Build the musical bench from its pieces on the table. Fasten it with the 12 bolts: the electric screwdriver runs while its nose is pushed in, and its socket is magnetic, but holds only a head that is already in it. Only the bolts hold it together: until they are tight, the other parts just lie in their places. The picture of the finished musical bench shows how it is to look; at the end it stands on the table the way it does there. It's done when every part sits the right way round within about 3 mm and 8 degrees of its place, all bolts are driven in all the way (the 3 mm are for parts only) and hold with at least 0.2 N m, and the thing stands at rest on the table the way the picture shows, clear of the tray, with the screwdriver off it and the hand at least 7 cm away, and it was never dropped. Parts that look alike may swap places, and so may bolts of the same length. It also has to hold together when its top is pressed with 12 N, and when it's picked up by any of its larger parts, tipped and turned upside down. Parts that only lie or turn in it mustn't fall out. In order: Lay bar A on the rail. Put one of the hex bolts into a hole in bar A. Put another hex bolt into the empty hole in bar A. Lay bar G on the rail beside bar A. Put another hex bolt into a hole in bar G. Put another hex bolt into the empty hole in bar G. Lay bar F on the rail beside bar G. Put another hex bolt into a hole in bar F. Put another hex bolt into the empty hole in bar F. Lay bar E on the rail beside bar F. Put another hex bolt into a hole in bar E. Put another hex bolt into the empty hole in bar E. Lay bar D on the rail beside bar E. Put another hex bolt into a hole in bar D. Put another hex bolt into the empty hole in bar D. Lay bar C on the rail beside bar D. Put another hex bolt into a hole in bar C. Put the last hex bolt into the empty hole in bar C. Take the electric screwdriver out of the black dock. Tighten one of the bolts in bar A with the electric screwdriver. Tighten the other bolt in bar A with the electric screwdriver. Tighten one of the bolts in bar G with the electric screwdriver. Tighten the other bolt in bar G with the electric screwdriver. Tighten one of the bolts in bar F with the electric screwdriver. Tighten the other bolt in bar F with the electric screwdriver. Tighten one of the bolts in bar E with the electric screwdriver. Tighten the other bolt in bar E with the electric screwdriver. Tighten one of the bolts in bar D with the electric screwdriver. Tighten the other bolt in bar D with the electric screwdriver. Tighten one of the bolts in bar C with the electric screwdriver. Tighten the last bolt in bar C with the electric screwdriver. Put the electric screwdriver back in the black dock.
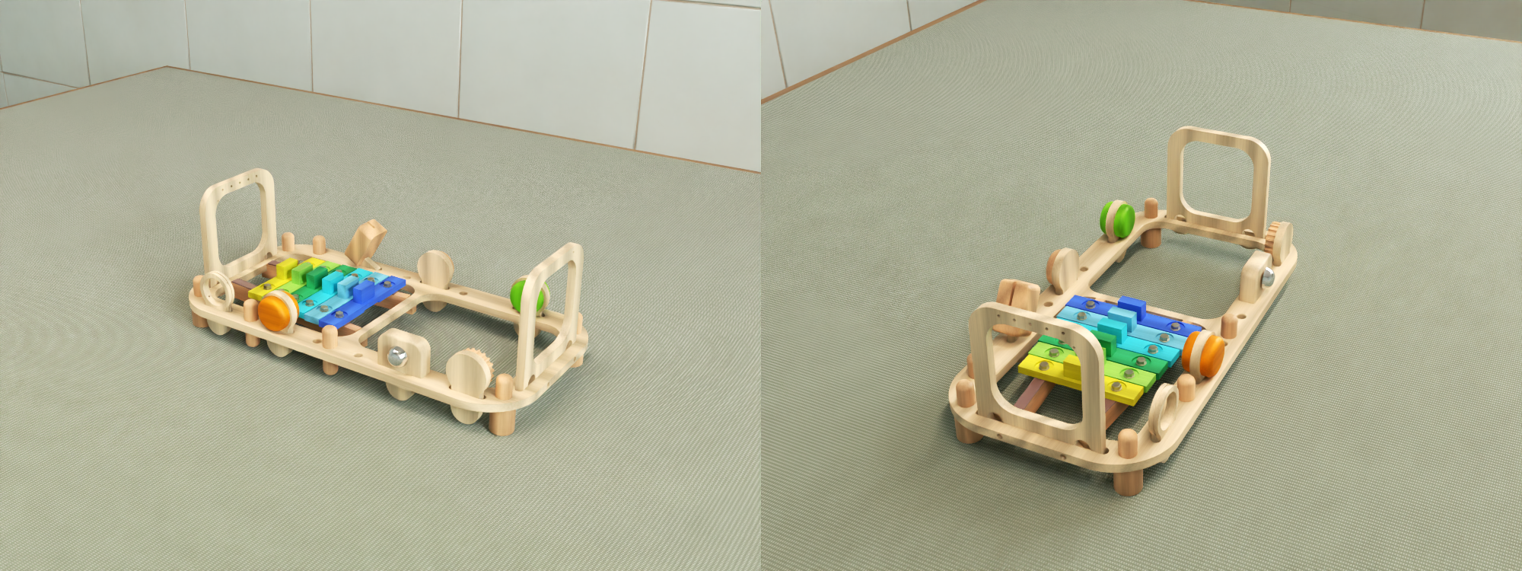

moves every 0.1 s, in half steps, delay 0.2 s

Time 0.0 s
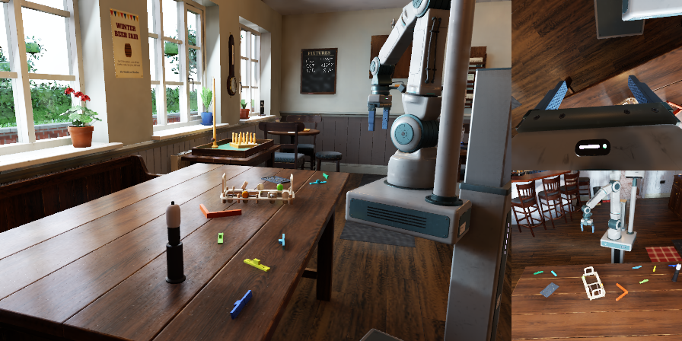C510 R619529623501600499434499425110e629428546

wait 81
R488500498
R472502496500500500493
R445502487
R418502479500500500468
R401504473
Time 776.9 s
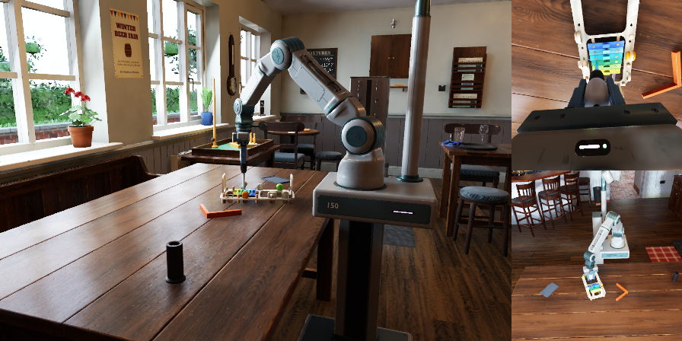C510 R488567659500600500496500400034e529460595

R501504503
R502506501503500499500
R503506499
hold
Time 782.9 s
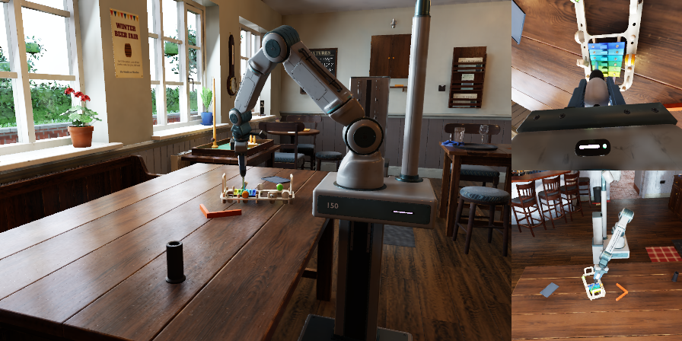C510 R487570647503592540496540408034e521456566

R499482502494500500500
R502474505485500501500
R501472509476500501500
R494476504469500503500
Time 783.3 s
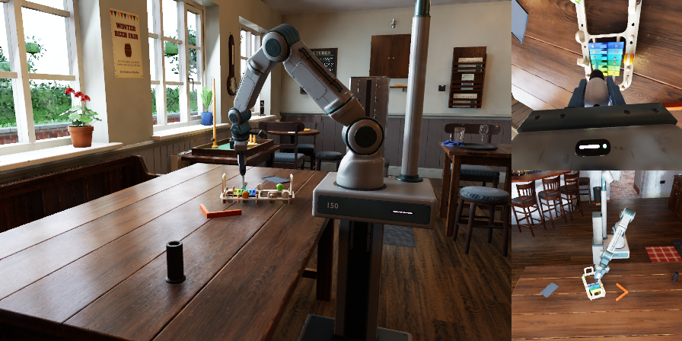C510 R487568646504592538496538408034e521455566

R492482499464500503500
R491486495464500503500
R493494491470500501500
R495500492476500501500
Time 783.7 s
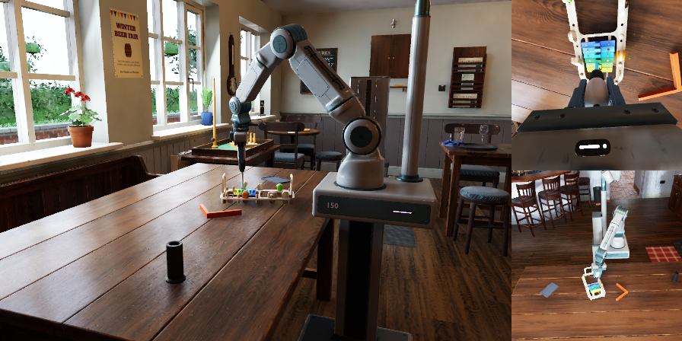C510 R486563646502599513496513401034e529453580

R496504494482500502500
R499506497
hold
R499502497498500499500
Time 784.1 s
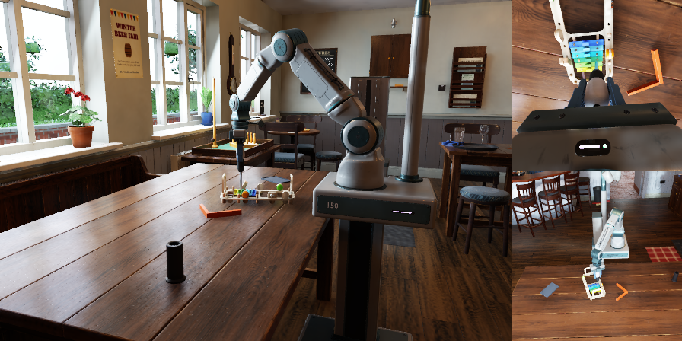C510 R485564645501600499496500400034e529455586

hold
R500498500500500500500
R500498500
hold
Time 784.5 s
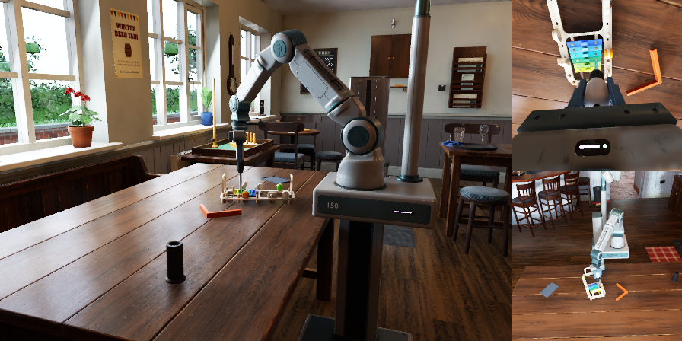C510 R485564645501600499496499400034e529455586

hold
hold
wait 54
R504500500
R507502498
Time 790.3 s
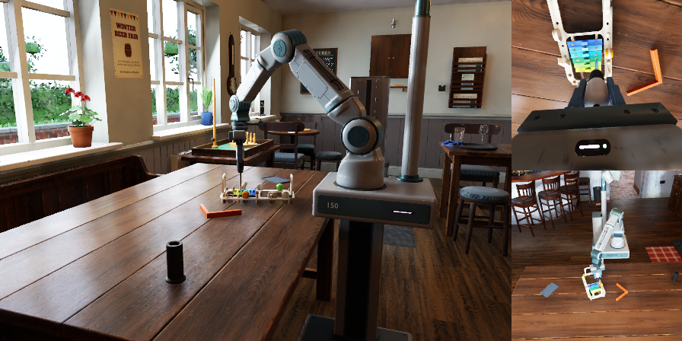C510 R485564645501600499496499400034e529455586

R509504499
R509504499
R507504498
R504504500
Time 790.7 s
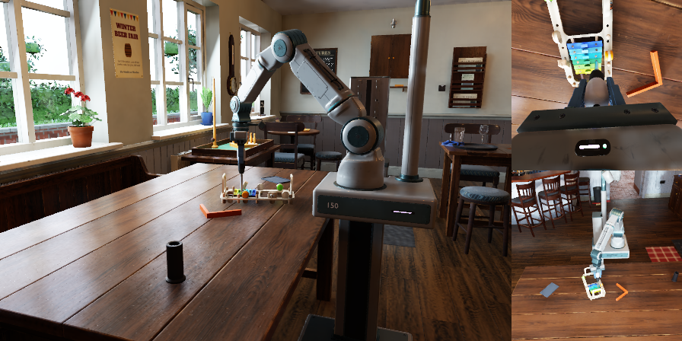C510 R487565645501600499496499400034e529455586

R504504500
R504504500
R503502499
R500502500
